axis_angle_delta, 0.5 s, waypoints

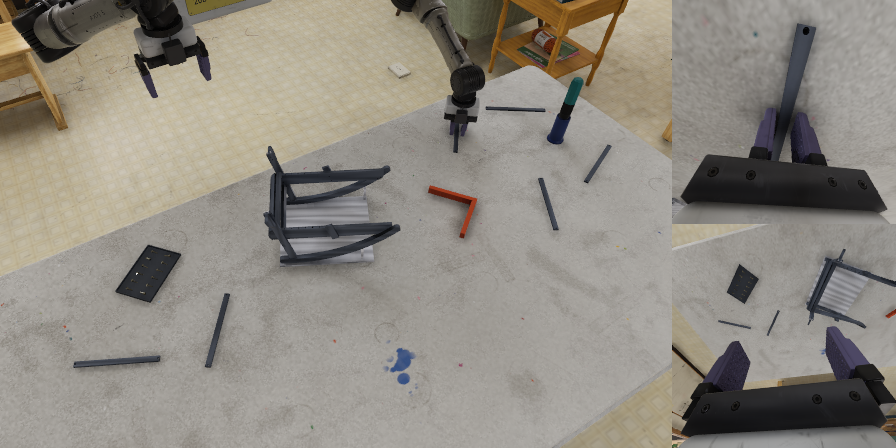R 587 -265 489, 1 0 -100, 0 100 0, 94. L 561 507 13, 1 -1 -100, 65 76 0, 22. Base. Camera 1464 -414 1064, -56 30 -77, 50 87 -2

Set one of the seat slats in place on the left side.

right position: 0.0 0.2 -0.1; rotation: 0.26 -0.97 0.01 0.7; gripper: 5.4
left position: 0.0 0.0 0.1; gripper: 0.0
